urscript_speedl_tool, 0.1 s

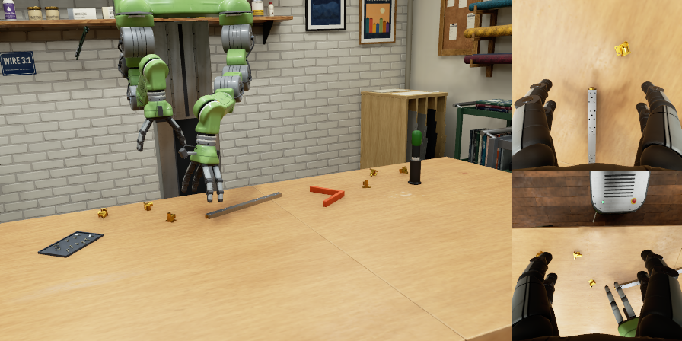R -334 275 1495, 0 100 0, 93 0 36, 126, tips 18 -74 147, 18 74 147, -18 74 147, -18 -74 147. L -185 398 1312, -15 98 -12, -63 0 78, 126, tips 18 74 147, 18 -74 147, -18 -74 147, -18 74 147. Base. Camera 1242, -1 25 97, 100 5 0

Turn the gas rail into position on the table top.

speedl(in_tool([0.000, 0.000, 0.000, 0.00, 0.00, 0.00]), a=5) # right
rq_move(0) # right
set_thumb([0.000, 0.000, 0.000]) # right
set_index([0.000, 0.000, 0.000]) # right
set_middle([0.000, 0.000, 0.000]) # right
set_ring([0.000, 0.000, 0.000]) # right
speedl(in_tool([-0.035, -0.001, 0.002, 0.00, 0.00, 0.00]), a=5) # left
rq_move(0) # left
set_thumb([0.000, -0.041, 0.000]) # left
set_index([0.000, 0.031, 0.000]) # left
set_middle([0.000, 0.031, 0.000]) # left
set_ring([0.000, -0.031, 0.001]) # left
set_base([0.000, 0.000, 0.00])
